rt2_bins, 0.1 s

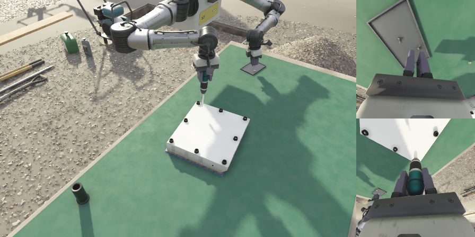R 343 -465 268, 1 -1 -100, -66 -75 0, 31. L 373 107 59, 16 10 -98, 69 -72 4, 10. Base. Camera 754 -1237 878, -41 58 -70, 82 58 -1

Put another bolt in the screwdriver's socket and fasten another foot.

0 123 114 126 128 128 117 255 126 132 126 122 135 138 228 128 128 128
